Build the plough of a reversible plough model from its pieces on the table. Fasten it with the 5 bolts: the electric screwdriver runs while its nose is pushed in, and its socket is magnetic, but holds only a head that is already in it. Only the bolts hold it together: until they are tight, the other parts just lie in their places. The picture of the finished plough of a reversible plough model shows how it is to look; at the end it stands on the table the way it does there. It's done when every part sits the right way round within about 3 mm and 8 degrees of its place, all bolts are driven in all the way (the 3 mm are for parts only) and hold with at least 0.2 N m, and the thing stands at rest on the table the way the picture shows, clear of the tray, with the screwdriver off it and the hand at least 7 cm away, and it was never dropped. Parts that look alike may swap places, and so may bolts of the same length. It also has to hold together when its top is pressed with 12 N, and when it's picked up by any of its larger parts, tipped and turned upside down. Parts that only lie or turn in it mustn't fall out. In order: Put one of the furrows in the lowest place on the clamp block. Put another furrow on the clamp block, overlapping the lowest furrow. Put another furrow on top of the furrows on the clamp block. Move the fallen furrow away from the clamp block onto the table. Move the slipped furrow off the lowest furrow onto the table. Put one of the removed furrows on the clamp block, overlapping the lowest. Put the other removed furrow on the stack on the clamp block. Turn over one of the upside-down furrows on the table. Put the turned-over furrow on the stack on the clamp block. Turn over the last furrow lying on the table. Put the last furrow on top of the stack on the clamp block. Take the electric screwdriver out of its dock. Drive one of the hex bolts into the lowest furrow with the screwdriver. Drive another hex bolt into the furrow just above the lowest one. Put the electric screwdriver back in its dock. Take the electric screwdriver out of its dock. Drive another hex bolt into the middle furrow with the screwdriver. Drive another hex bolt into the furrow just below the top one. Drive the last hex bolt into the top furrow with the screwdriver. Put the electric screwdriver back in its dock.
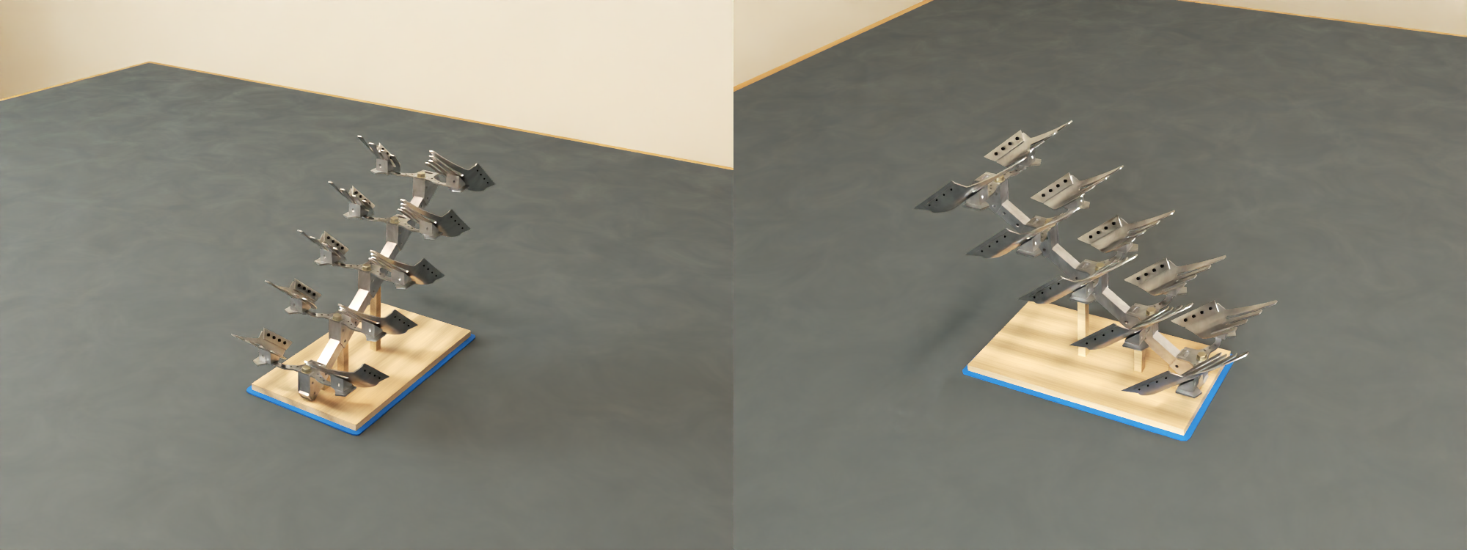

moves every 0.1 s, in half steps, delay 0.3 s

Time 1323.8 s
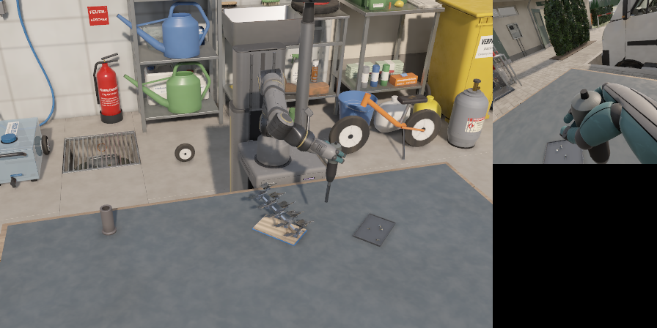C531 R576695589563556554559510420002t513528603i518545605m504541603e523666663

R597542506499480498500
R595542505499480498500
R595540505499482498500
R590544504499482498500
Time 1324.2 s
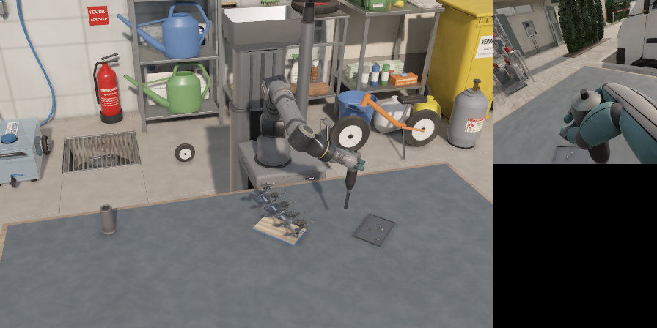C531 R591702591558554561568509427002t513528603i518545605m504540603e527670657

R582548504499484498500i500496498m500501500
R568556504499486498500
R549562505t501503499m500502501
R530564504
